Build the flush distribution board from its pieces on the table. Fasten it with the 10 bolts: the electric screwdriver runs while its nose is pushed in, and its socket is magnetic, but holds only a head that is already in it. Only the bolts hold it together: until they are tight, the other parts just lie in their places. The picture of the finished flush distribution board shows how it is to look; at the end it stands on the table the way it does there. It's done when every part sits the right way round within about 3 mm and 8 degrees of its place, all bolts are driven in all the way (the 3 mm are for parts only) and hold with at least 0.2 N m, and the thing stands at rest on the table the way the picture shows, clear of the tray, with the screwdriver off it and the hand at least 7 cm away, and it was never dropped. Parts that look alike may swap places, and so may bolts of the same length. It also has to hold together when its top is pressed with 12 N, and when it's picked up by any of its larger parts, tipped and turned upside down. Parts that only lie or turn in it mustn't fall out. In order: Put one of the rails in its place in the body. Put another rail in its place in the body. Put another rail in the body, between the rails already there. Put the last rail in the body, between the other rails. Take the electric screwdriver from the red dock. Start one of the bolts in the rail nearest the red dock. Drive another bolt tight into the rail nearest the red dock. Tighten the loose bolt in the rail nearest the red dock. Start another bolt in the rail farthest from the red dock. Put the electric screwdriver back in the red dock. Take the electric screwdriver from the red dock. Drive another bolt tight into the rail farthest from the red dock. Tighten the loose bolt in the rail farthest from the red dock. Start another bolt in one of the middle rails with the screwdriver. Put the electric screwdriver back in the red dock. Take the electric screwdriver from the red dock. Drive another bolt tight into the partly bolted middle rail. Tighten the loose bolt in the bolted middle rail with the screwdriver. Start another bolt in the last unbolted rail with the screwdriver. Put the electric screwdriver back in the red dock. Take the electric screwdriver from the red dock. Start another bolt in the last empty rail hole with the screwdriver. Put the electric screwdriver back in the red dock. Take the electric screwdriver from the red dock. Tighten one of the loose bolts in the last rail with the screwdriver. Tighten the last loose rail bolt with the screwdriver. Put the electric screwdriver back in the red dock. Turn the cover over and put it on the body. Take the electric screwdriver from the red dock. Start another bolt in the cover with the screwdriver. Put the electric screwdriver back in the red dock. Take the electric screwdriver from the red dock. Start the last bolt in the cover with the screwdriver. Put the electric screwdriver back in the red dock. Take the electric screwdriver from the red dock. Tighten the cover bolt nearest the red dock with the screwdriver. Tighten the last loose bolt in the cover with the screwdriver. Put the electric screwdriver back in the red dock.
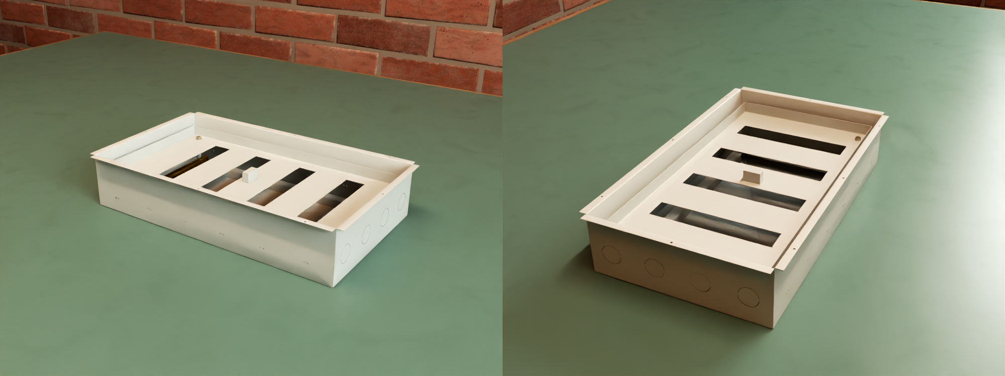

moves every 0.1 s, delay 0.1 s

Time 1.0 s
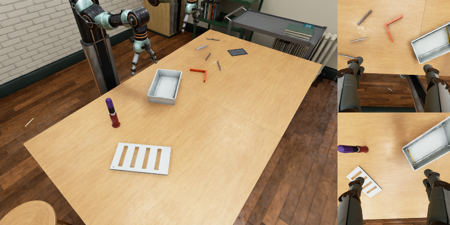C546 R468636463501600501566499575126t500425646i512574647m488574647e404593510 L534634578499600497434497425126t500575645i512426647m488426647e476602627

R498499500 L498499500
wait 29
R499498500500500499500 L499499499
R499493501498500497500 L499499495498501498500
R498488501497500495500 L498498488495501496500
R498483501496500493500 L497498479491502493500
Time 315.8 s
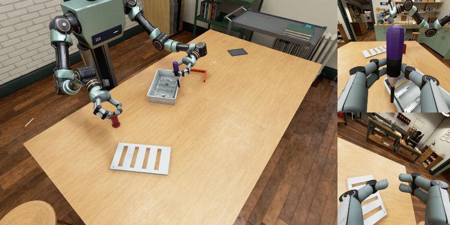C546 R444643384559535428445452431020t500481629i512518631m488518631e356667464 L510668497432519430429505570024t500521645i512480646m488480646e485662583

L487509498494499509500
L491515500496500506500
L495521501497500503500
L498523501
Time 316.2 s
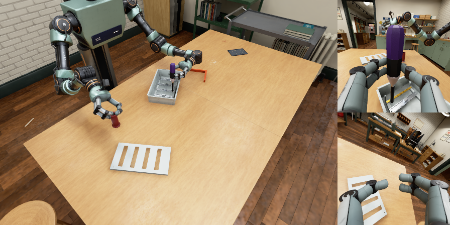C546 R444643384559535428445452431020t500481629i512518631m488518631e356667464 L505673495431505428428502569024t500521645i512480646m488480646e480668584

L500520501
L500514502
L499508502
L498503501
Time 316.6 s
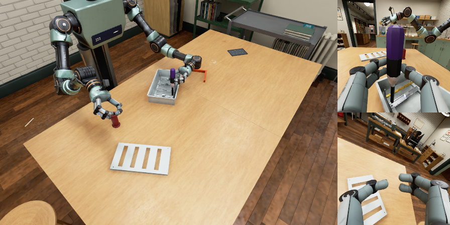C546 R444643384559535428445452431020t500481629i512518631m488518631e356667464 L505681495431504428428502569024t500521645i512480646m488480646e479667583

L499500501
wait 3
Li500518493
hold
hold
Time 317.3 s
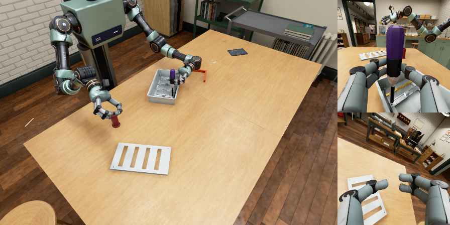C546 R444643384559535428445452431020t500481629i512518631m488518631e356667464 L505682495431504428428502569024t500521645i512480646m488480646e479667583

hold
hold
hold
hold
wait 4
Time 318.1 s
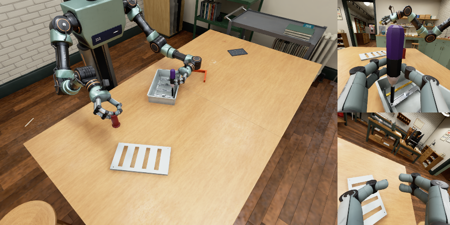C546 R444643384559535428445452431020t500481629i512518631m488518631e356667464 L505682495431504428428502569024t500521645i512480646m488480646e479667583

hold
hold
hold
hold
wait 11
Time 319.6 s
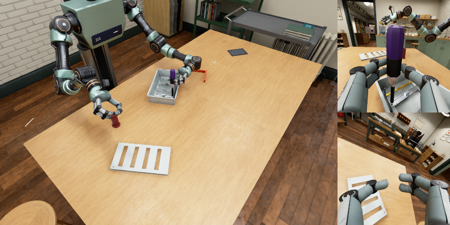C546 R444643384559535428445452431020t500481629i512518631m488518631e356667464 L505682495431504428428502569024t500521645i512480646m488480646e479667583

hold
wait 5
L499499501
L499500502m500518493
L500501502
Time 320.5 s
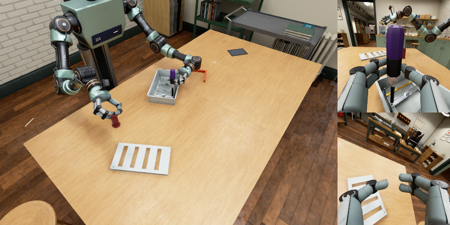C546 R444643384559535428445452431020t500481629i512518631m488518631e356667464 L505682495431504428428502569024t500521645i512480646m488480646e479667583

L500501502
L500501501
L499501501
L499500501
